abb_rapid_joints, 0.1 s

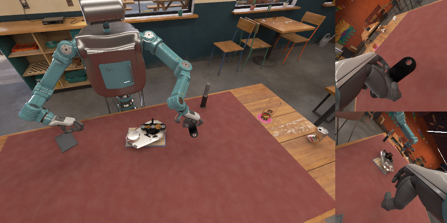R joints 28 44 -10 98 88 -84 -63, 458 -270 157, 10 15 -98, 16 97 16, 21, tips 17 22 106, 17 72 108, 7 43 74. L joints 70 37 -70 74 34 -101 111, 576 369 121, 0 0 -100, -17 -99 0, 27, tips 16 -18 107, 17 -75 107, 6 -45 63. Torso joints 313. Base. Camera 1102 54 850, -67 21 -71, 29 96 1
T_ROB_R: MoveAbsJ [28.2,44.4,-10.3,98.5,88.4,-84.3,-62.5], vmax, fine, tool0;
T_ROB_R: g_MoveTo 21.0;
T_ROB_R: Set_thumb [16.8,21.7,106.4];
T_ROB_R: Set_index [16.6,71.9,108.1];
T_ROB_R: Set_middle [6.6,43.4,74.3];
T_ROB_L: MoveAbsJ [69.6,36.8,-69.9,73.7,34.1,-101.5,111.3], vmax, fine, tool0;
T_ROB_L: g_MoveTo 27.0;
T_ROB_L: Set_thumb [16.2,-18.0,107.2];
T_ROB_L: Set_index [16.7,-75.2,107.4];
T_ROB_L: Set_middle [6.1,-44.8,62.6];
Set_torso [312.6];
Set_base [0.0,0.0,0.0];

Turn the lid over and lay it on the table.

T_ROB_R: MoveAbsJ [28.3,44.3,-10.5,98.5,88.2,-84.3,-62.4], vmax, fine, tool0;
T_ROB_R: g_MoveTo 21.5;
T_ROB_R: Set_thumb [16.7,22.1,106.4];
T_ROB_R: Set_index [16.2,72.6,108.1];
T_ROB_R: Set_middle [6.6,43.4,74.4];
T_ROB_L: MoveAbsJ [69.6,36.9,-69.8,73.5,34.1,-101.3,111.1], vmax, fine, tool0;
T_ROB_L: g_MoveTo 11.5;
T_ROB_L: Set_thumb [16.0,-24.9,105.5];
T_ROB_L: Set_index [17.5,-68.5,105.1];
T_ROB_L: Set_middle [6.1,-44.6,63.2];
Set_base [0.0,-51.6,-0.1];
